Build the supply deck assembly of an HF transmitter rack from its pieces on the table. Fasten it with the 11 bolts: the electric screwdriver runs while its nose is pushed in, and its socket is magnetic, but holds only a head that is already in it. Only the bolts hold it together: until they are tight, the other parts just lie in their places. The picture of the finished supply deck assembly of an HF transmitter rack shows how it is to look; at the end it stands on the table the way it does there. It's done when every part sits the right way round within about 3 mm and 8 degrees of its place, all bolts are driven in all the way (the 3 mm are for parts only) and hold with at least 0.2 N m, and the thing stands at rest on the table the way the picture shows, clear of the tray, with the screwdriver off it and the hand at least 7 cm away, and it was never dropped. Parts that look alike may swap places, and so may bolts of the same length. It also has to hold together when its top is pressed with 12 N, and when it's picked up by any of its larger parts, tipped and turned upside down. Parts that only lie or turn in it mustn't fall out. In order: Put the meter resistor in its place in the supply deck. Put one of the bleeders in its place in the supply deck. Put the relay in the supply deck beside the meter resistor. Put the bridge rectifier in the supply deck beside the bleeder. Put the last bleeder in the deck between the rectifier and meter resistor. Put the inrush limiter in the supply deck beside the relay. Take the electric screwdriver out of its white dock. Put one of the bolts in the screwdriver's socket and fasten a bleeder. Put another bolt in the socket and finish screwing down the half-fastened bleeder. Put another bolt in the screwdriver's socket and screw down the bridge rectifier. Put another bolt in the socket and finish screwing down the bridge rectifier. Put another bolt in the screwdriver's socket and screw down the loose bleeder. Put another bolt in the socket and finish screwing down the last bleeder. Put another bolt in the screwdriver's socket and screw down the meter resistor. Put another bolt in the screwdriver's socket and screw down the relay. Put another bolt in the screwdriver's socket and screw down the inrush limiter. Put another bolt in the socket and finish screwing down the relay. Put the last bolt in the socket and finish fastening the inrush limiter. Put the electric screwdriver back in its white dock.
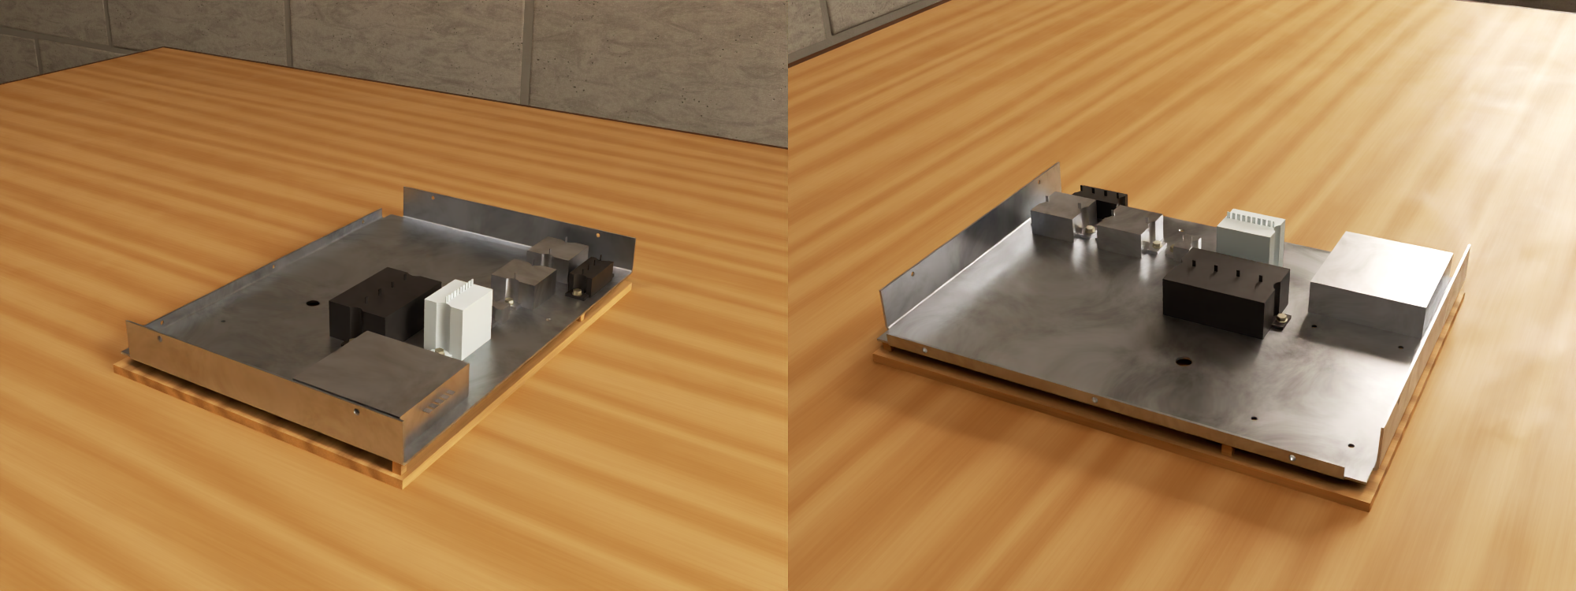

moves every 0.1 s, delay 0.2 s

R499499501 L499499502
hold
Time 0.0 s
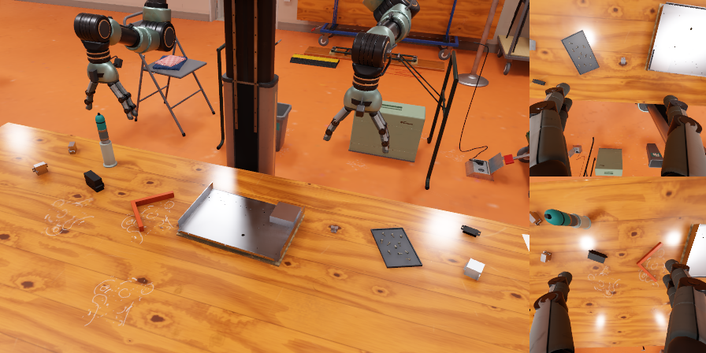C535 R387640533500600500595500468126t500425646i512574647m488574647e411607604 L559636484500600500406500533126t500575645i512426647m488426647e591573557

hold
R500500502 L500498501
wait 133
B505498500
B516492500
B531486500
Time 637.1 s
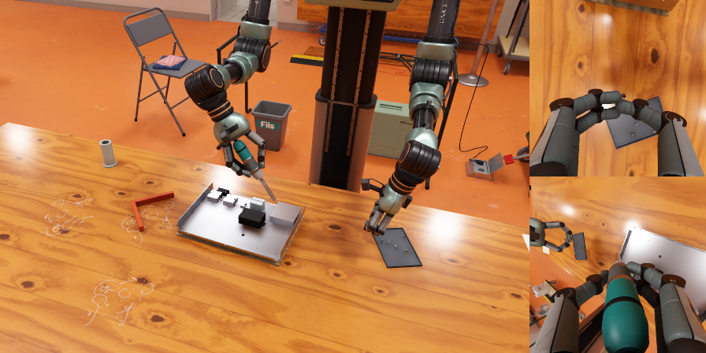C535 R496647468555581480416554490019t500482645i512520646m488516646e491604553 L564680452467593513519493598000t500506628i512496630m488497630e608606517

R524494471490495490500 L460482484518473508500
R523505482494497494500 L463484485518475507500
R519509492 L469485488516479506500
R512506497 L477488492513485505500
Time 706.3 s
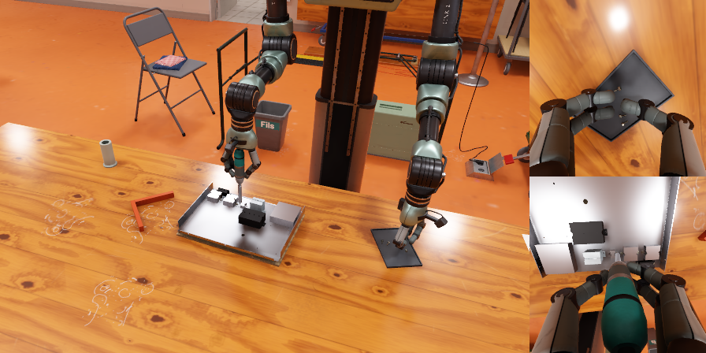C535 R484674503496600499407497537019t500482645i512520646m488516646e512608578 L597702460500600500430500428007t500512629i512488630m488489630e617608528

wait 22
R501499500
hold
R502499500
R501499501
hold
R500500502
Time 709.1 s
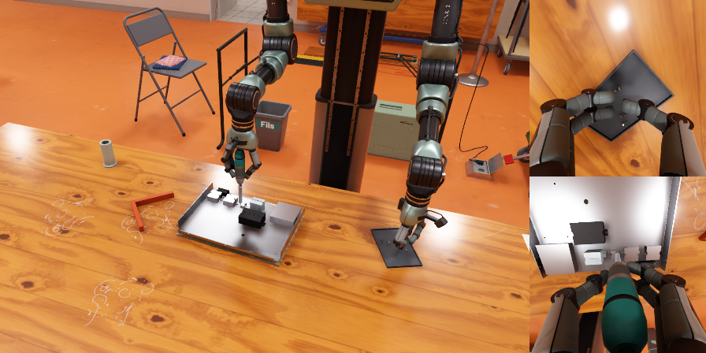C535 R484674503496600499407497537019t500482645i512520646m488516646e513608578 L597702460500600500430500428007t500512629i512488630m488489630e617608528

R500500501
R500501501
hold
R500500501
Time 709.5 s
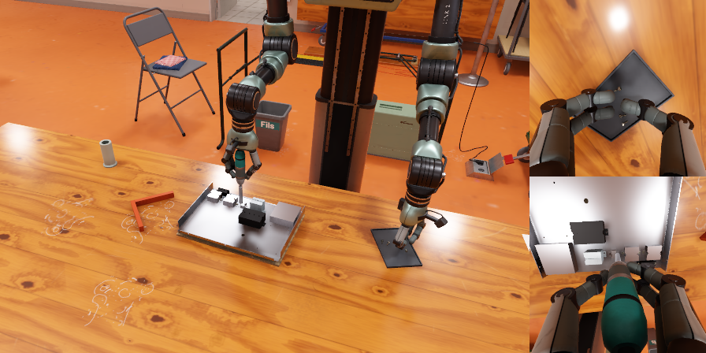C535 R484675503496600499407497537019t500482645i512520646m488516646e512608578 L597702460500600500430500428007t500512629i512488630m488489630e617608528

R500500501
R501501501
hold
R500500501
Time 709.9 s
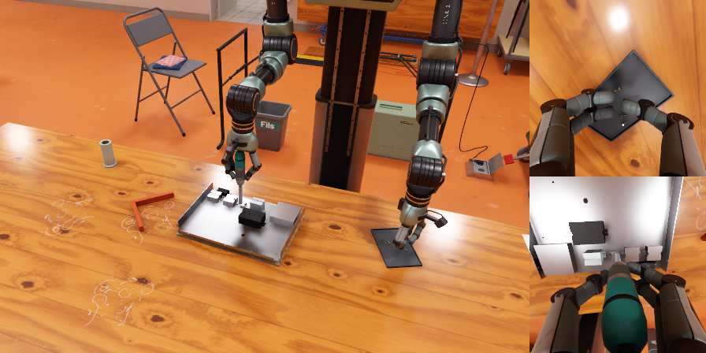C535 R484676503496600499407497537019t500482645i512520646m488516646e512608578 L597702460500600500430500428007t500512629i512488630m488489630e617608528

R500499501
hold
hold
hold
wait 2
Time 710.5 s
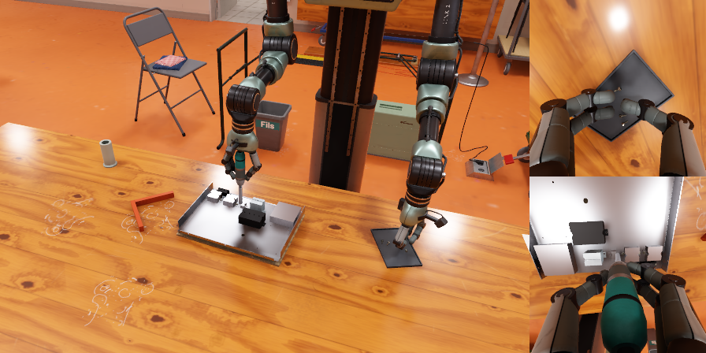C535 R484676503496600499407497537019t500482645i512520646m488516646e512608578 L597702460500600500430500428007t500512629i512488630m488489630e617608528

hold
hold
hold
hold
hold
hold
hold
hold
hold
hold
hold
Rm500486495
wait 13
R500497501
R500495501
R500494501
hold
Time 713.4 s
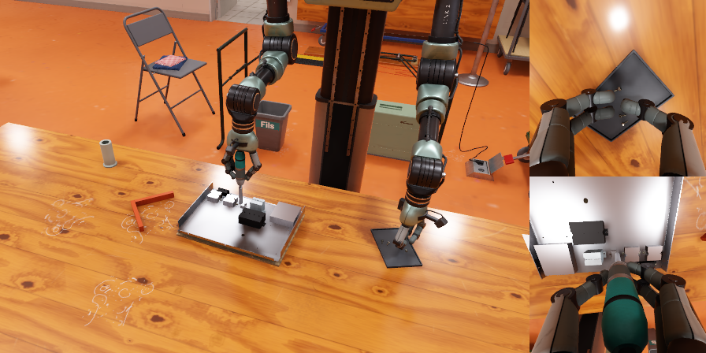C535 R484675503496600499407497537019t500482645i512520646m488516646e512608578 L597702460500600500430500428007t500512629i512488630m488489630e617608528

hold
R500499501
hold
R500500501
hold
R500501501
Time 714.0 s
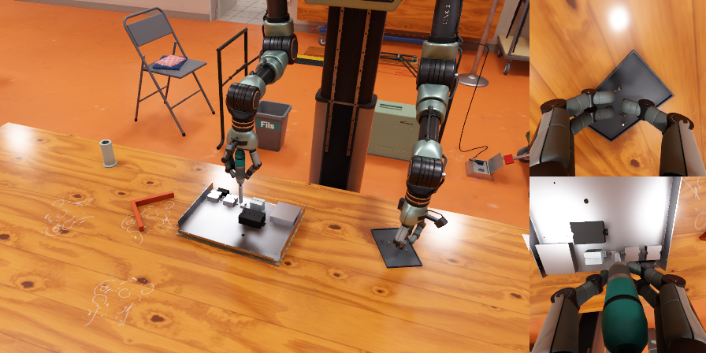C535 R484675503496600499407497537019t500482645i512520646m488516646e512608578 L597702460500600500430500428007t500512629i512488630m488489630e617608528

hold
R500500501
R500500501
R501501501
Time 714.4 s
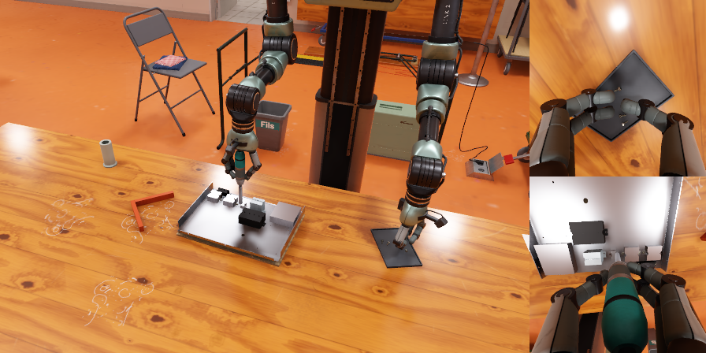C535 R484676503496600500407497537019t500482645i512520646m488516646e512608578 L597702460500600500430500428007t500512629i512488630m488489630e617608528

hold
hold
hold
hold
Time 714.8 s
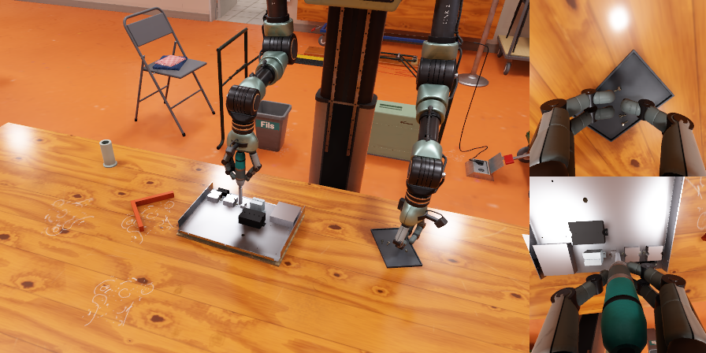C535 R484676503496600499407497537019t500482645i512520646m488516646e512608578 L597702460500600500430500428007t500512629i512488630m488489630e617608528

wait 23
R500500501
R500502501
R500504501
R500506502
hold
hold
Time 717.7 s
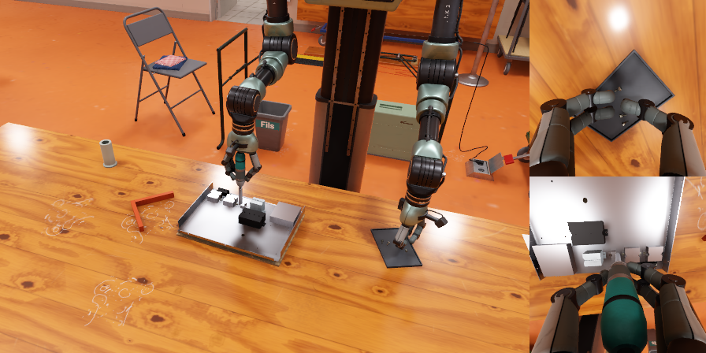C535 R484677503496600499407496537019t500482645i512520646m488516646e512608578 L597702460500600500430500428007t500512629i512488630m488489630e617608528

R499503502
R499504502
R500505502
hold
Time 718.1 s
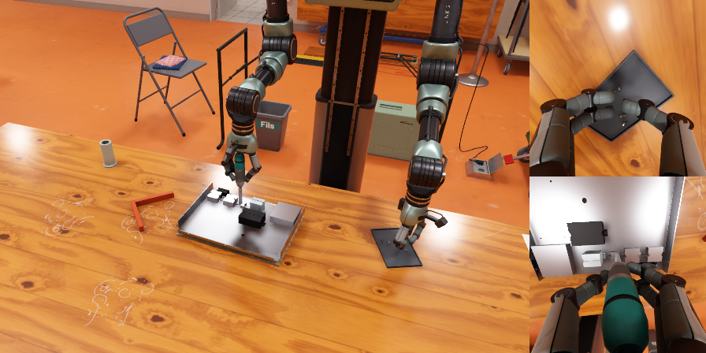C535 R484677503496600499407496537019t500482645i512520646m488516646e512608578 L597702460500600500430500428007t500512629i512488630m488489630e617608527

hold
R502504503
hold
R500504503
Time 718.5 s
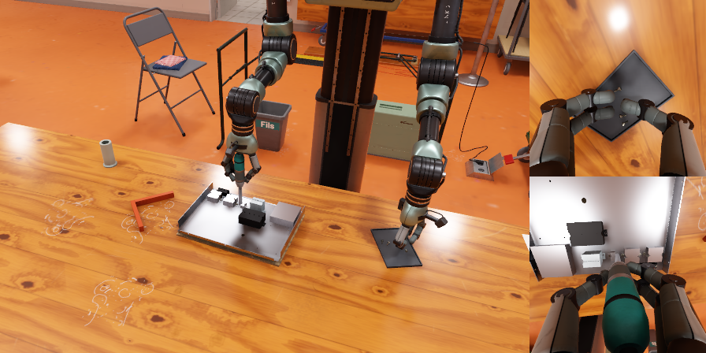C535 R484678503496600499407496537019t500482645i512520646m488516646e512608578 L597702460500600500430500428007t500512629i512488630m488489630e617608527

hold
R499505502
R500505501
R501504501
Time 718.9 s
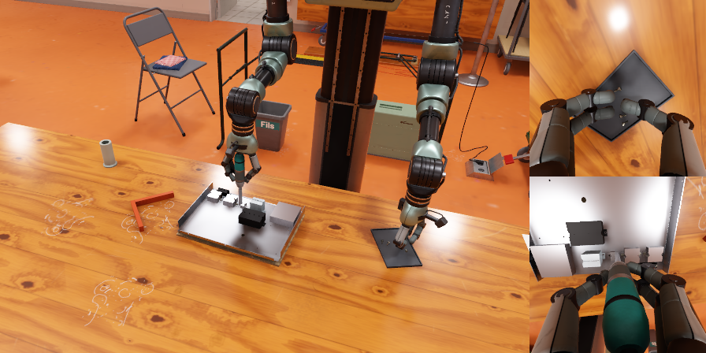C535 R484678503496600499407496537019t500482645i512520646m488516646e512608578 L597702460500600500430500428007t500512629i512488630m488489630e617608527

R502504502
hold
R501505503
hold
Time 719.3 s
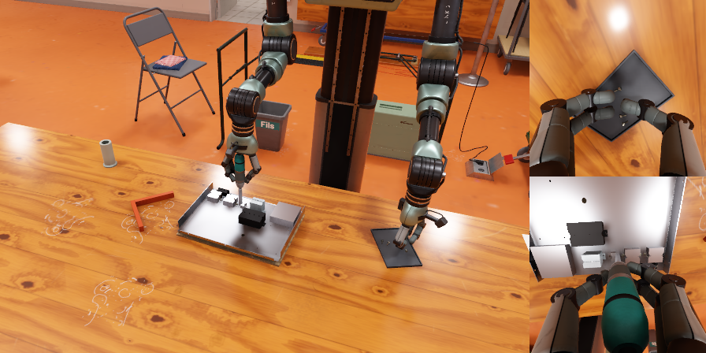C535 R484678503496600499407496537019t500482645i512520646m488516646e512608577 L597702460500600500430500428007t500512629i512488630m488489630e617608527

hold
hold
R500504502
hold
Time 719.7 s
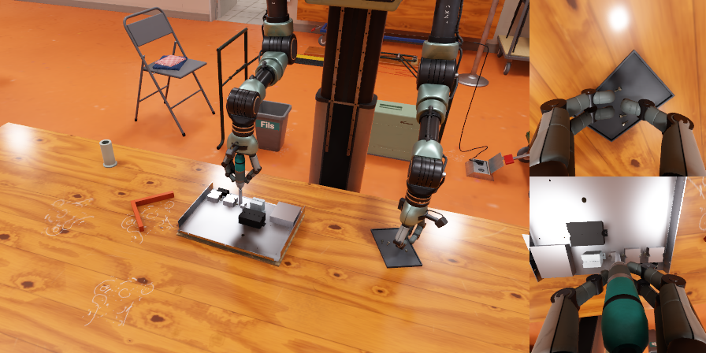C535 R484678503496600499407496537019t500482645i512520646m488516646e512608578 L597702460500600500430500428007t500512629i512488630m488489630e617608528

hold
R501504502
hold
R501505502
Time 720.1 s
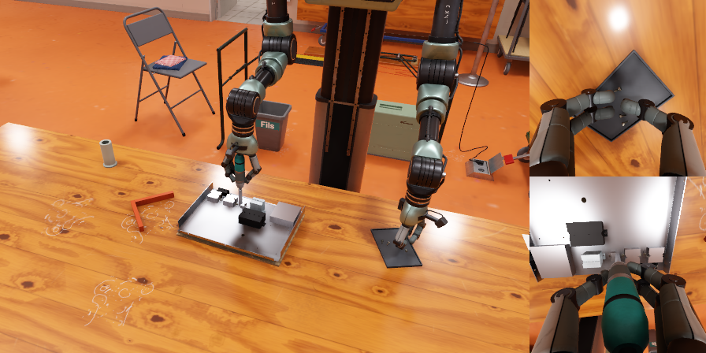C535 R484678503496600499407496537019t500482645i512520646m488516646e512608577 L597702460500600500430500428007t500512629i512488630m488489630e617608527

hold
Rm500485494
hold
hold
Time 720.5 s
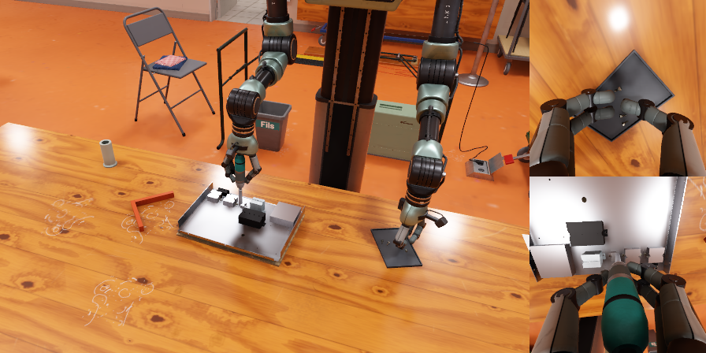C535 R484679503496600499407496537019t500482645i512520646m488516646e512608577 L597702460500600500430500428007t500512629i512488630m488489630e617608527

hold
hold
hold
hold
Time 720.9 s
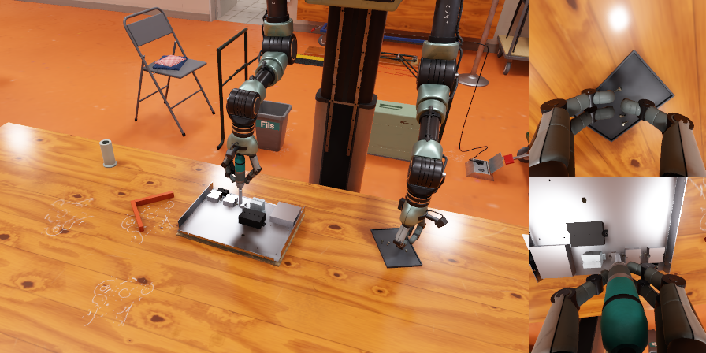C535 R484679503496600499407496537019t500482645i512520646m488516645e512608577 L597702460500600500430500428007t500512629i512488630m488489630e617608527

hold
hold
hold
R500503502
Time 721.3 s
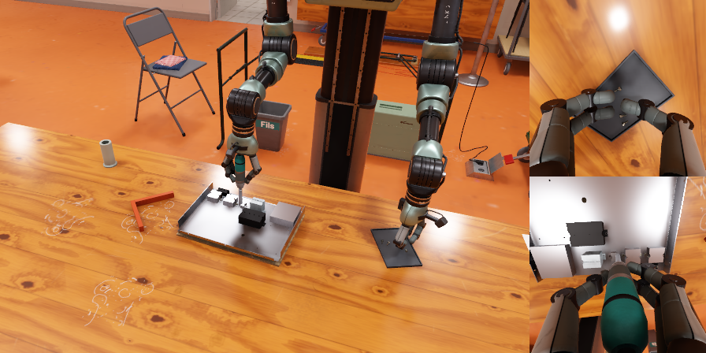C535 R484679503496600499407496537019t500482645i512520646m488516645e512608577 L597702460500600500430500428007t500512629i512488630m488489630e617608527

R500500502m500486495
R500497502
R501496502
R501495502
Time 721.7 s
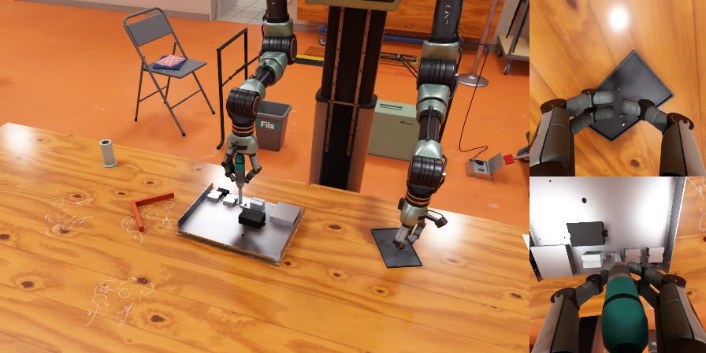C535 R484678503496600499407496537019t500482645i512520646m488516646e512608577 L597702460500600500430500428007t500512629i512488630m488489630e617608527

R500493501
R500493501m500485494
hold
hold
